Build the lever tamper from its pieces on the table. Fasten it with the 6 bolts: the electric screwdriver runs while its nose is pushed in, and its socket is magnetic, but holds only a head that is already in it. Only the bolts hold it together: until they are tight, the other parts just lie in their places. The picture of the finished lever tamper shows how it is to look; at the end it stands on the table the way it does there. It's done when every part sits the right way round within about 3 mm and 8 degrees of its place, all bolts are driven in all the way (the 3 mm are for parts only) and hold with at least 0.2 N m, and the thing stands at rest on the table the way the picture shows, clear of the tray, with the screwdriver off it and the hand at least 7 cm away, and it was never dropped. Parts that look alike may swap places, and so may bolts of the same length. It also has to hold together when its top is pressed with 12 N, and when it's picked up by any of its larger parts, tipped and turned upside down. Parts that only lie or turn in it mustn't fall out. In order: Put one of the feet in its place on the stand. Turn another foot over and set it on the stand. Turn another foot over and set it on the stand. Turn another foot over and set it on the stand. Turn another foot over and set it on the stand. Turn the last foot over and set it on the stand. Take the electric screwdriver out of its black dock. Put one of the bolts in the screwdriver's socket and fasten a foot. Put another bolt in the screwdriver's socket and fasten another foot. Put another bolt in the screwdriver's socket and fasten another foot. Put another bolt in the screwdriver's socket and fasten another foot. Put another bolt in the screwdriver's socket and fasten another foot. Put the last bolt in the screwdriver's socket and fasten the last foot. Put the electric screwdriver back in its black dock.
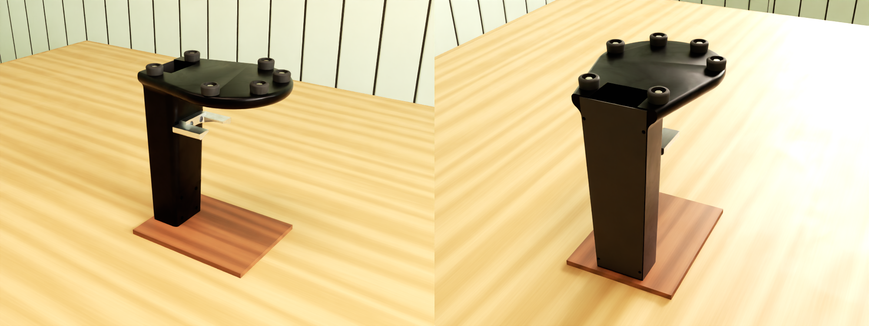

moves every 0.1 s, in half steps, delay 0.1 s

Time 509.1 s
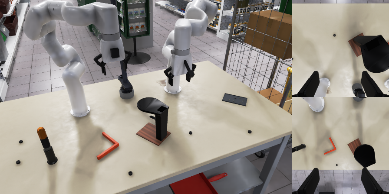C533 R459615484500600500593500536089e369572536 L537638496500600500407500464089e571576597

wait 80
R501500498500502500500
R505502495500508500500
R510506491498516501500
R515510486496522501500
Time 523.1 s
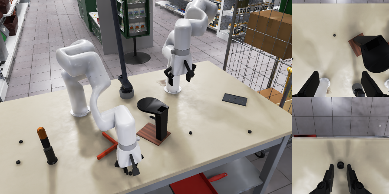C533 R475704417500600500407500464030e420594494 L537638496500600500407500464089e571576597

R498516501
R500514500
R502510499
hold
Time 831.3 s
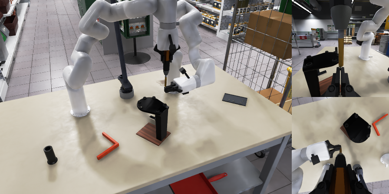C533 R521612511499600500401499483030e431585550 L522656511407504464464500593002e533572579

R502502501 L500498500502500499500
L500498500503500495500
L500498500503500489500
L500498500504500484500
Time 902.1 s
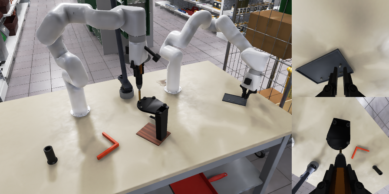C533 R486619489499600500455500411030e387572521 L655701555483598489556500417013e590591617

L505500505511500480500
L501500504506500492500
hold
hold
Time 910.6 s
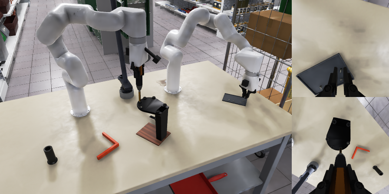C533 R486620489499600500455500411030e387572522 L656701557499600500556500417013e585585612

R493500498
R496498501
R501498504500500500500
R506498507
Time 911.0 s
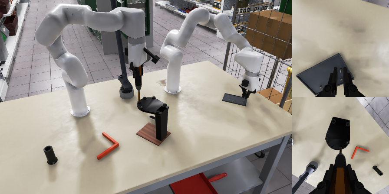C533 R485620489499600500455500411030e385572520 L656701557499600500556500417013e585585612

R508498506
R505498503
hold
hold
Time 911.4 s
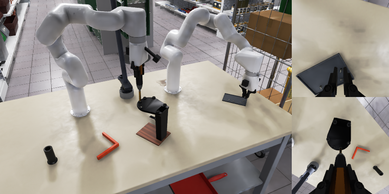C533 R486620490499600500455500411030e387572521 L656701557499600500556500417013e585585612

hold
hold
hold
hold
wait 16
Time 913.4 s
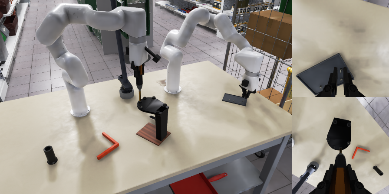C533 R486620490499600500455500411030e387572521 L656701557499600500556500417013e585585612

R498502499
R495502495
hold
R496504501
R499504502
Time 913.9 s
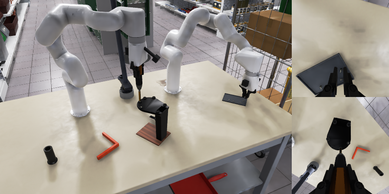C533 R486620489500600501455501411030e386572520 L656701557499600500556500417013e585585612

R502504499
R503502495
R502502493
R501502496
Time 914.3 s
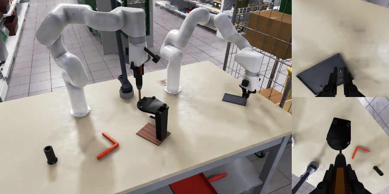C533 R486620489500600501455500411030e386572521 L656701557499600500556500417013e585585612

R496502499
R495500503
R495500503
hold
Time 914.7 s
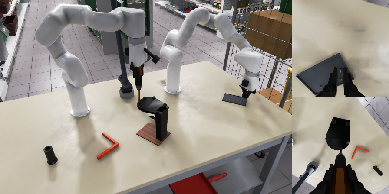C533 R486621489500600500455500411030e385572520 L656701557499600500556500417013e585585612

R503498503
R507500502
R509500504
R504500501
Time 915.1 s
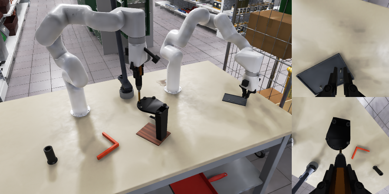C533 R486621489499600500455499411030e386572521 L656701557499600500556500417013e585585612

R500500500
R497500495
R494500493
hold
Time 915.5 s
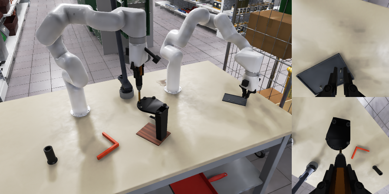C533 R486621489499600500455499411030e386572521 L656701557499600500556500417013e585585612

hold
hold
hold
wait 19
R500500500
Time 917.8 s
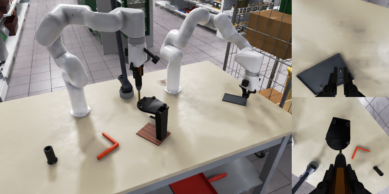C533 R485621489500600501455501411030e385572520 L656701557499600500556500417013e585585612

R501500502
R503500503
R503502503
R503504503
R502508501e497500505
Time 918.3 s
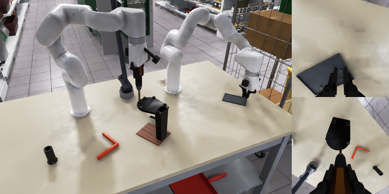C533 R486621489499600500455499411030e386572520 L656701557499600500556500417013e585585612

R501510502
R500508500
R500510500
hold
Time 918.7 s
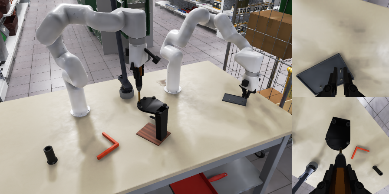C533 R486621489499600499455499411030e386572521 L656701557499600500556500417013e585585612

hold
R500508500
R498508501
hold
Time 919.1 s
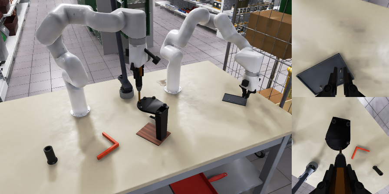C533 R486622489499600500455499411030e386572521 L656701557499600500556500417013e585585612

R499508502
hold
R499510502
R500510500
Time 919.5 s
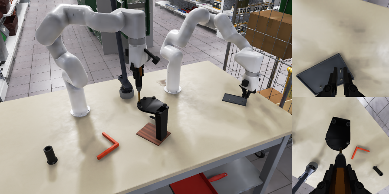C533 R486622489499600499455499411030e386572521 L656701557499600500556500417013e585585612

hold
hold
hold
hold
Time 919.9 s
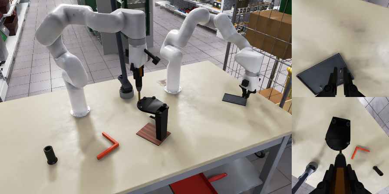C533 R486622489499600500455499411030e386572521 L656701557499600500556500417013e585585612

R502508499
hold
hold
hold
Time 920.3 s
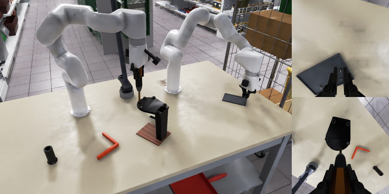C533 R486622489499600500455499411030e386572521 L656701557499600500556500417013e585585612

hold
R499508502
hold
hold
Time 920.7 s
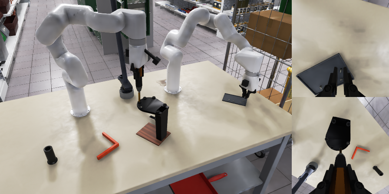C533 R486622489499600500455499411030e386572521 L656701557499600500556500417013e585585612

R500508500
hold
R500508500
hold
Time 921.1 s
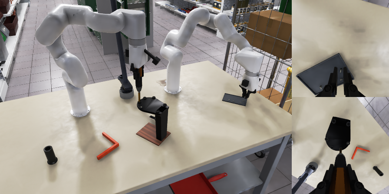C533 R486622489499600500455499411030e386572521 L656701557499600500556500417013e585585612

hold
R498508501
hold
R498508501
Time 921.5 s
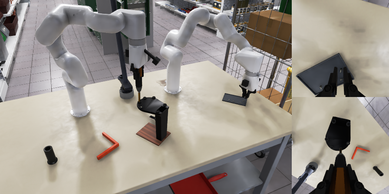C533 R486622489499600500455499411030e386572521 L656701557499600500556500417013e585585612

hold
R500510500
hold
R501508502
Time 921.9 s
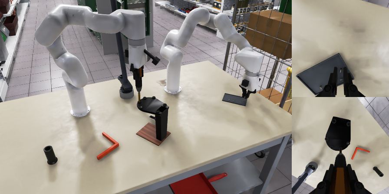C533 R486623489499600500455500411030e385572520 L656701557499600500556500417013e585585612

hold
hold
hold
R501510502
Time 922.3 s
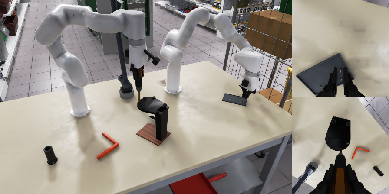C533 R486623489499600500455499411030e386572521 L656701557499600500556500417013e585585612

hold
hold
hold
hold
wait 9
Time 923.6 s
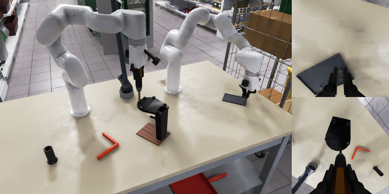C533 R486623489499600500455499411030e386572521 L656701557499600500556500417013e585585612

hold
hold
hold
hold
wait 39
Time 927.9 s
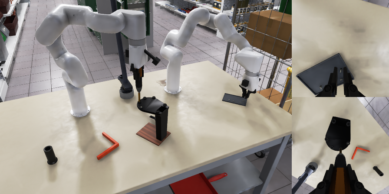C533 R486623489499600500455499411030e386572521 L656701557499600500556500417013e585585612

hold
hold
hold
hold
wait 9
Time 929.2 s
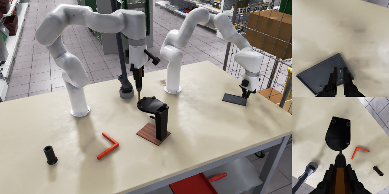C533 R486623489499600500455499411030e386572521 L656701557499600500556500417013e585585612

hold
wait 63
L500500500500500500503
R500508500 L499500498495508505500
R498504501 L497500497492520515500
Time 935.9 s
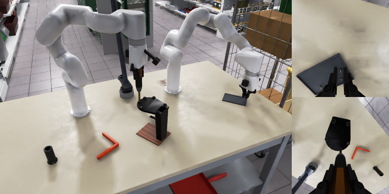C533 R486623489499600500455499411030e386572521 L656701557499600500555500416014e585585612

R498500501 L495502497488530526500
R499498502 L492504492485540535500e546550525
R499498502 L493504496484546542500
R499496502 L492502494487548545500
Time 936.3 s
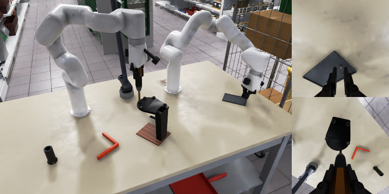C533 R486622489499600500455499411030e385572520 L655701556477597493532500405016e591593617

R498492501 L491504496493546543500
R500484500 L491506496496540540500
R507474504502506501500 L493510498500530531500
R518470512501512502500 L496514499503518518500
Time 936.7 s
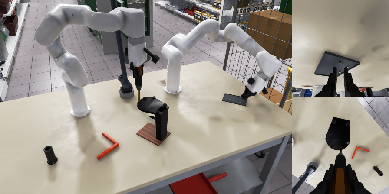C533 R486620489500600500454500411030e385572520 L653702555448585499501499400016e605608614

R532470520500524500500 L499514498503510510500
R547472529499536498500 L498514501
R555476535498542501500 L500508500
R562476539498548501500 L499504498
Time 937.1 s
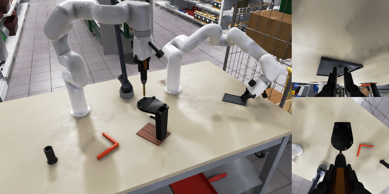C533 R494614494500600501436500423030e394571528 L653705555442582503495500400016e609615610

R564476539500550500500e590520571
R561478535500548500500 L500502500500500500490
R556484532500544500500
R555488535500542500500
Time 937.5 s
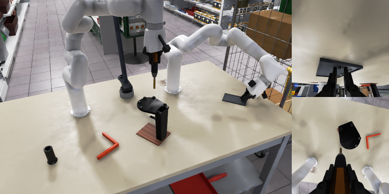C533 R507609503499600501413500451030e414575544 L653705555443582503494500400016e609615610

R547492529498540499500
R543496528498536499500
R532498520499526498500
R520498511500518500500 L500500500500500500497
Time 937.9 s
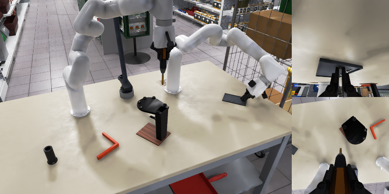C533 R518609510500600499403500477030e426581547 L653705555443582503494500400006e609615610

R509496502
R504498501500502500500
R499498498
hold
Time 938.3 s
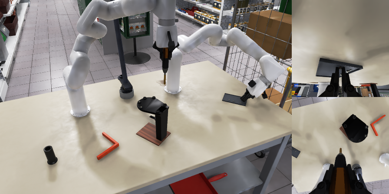C533 R520609511500600499401500483030e429583547 L653705555443582503494500400006e609615610

hold
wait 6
L500496500
L500492500
L501488502500492500500
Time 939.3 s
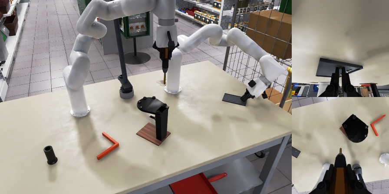C533 R520608511500600499401500483030e429583547 L653705555442582503494500400006e609615610

L502488508500482500500e491486513
L506492515500474500500
L507498517500466500500
L507508517500470500500
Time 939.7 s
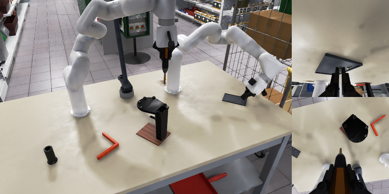C533 R520608511500600499401500483030e429583547 L653703556443582497506500400006e607612613

L505510509498484501500
L498510501
L501508504
hold
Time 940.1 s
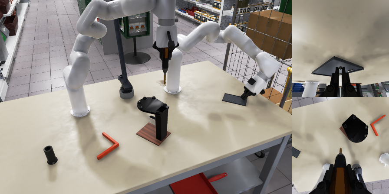C533 R520608511500600499401500483030e429583547 L654705558443582488520500402006e606613617

L500500500500500500510
L500500500
hold
hold
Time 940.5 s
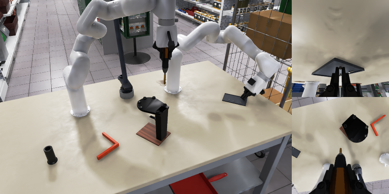C533 R520608511500600499401500483030e429583547 L654705558443582488520500402007e606613617

hold
hold
hold
L500496500
L500492500501500498493
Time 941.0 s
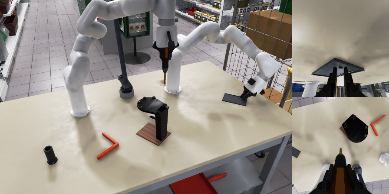C533 R520608511500600499401500483030e429583547 L654705558443582488520500402016e606613617

L504486501504500484500
L509482504506500467500e461438510
L518484504511500447500
L519490503514500430500
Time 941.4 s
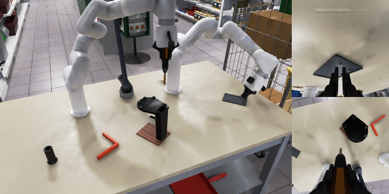C533 R519608511500600499401500483030e429583547 L656702559458590492520500402008e602606618

L515494502513500434500
L509494504510500452500
L503500503503500474500
L502498501e485484490
